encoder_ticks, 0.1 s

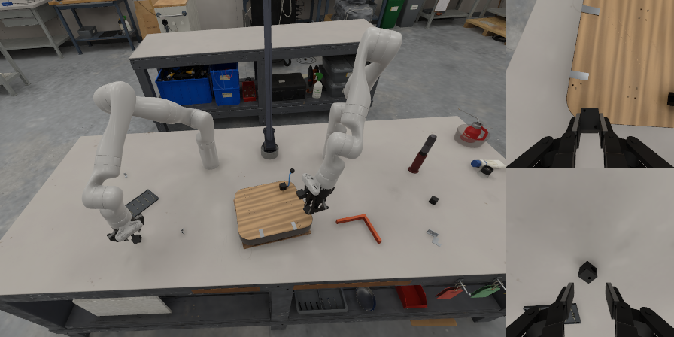R joints -34 50 -24 79 35 65 43, 523 -592 81, -19 -18 -97, 69 -72 0, 45. L joints 7 30 -16 106 -7 39 54, 475 124 132, 3 -24 -97, -93 -35 5, 23. Camera 1043 -77 929, -71 -2 -71, 2 100 -5
1657,2619,1780,2951,2443,2791,2541,45,2126,2392,1870,3250,1965,2489,2666,23

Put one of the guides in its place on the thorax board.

1657,2619,1780,2951,2443,2790,2541,45,2078,2406,1771,3291,1887,2384,2741,14
